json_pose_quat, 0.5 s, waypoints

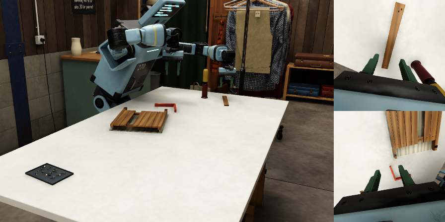R 436 -289 1015, 0 0 -100, -95 -32 0, 50. L 613 229 863, 0 0 -100, -95 -31 0, 57. Base. Camera 1127 -1918 1328, -39 88 -29, 91 41 2
{"right": {"position": [0.436, -0.289, 1.015], "rotation": [0.001, 0.812, -0.583, -0.001], "gripper": 0.050}, "left": {"position": [0.613, 0.229, 0.863], "rotation": [0.001, 0.810, -0.587, -0.001], "gripper": 0.057}, "base": [0.000, 0.000, 0.000]}

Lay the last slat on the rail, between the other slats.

{"right": {"rotation": [0.002, 0.813, -0.583, -0.001]}, "left": {"position": [0.608, 0.252, 0.778], "rotation": [0.000, 0.810, -0.587, 0.002], "gripper": 0.044}}
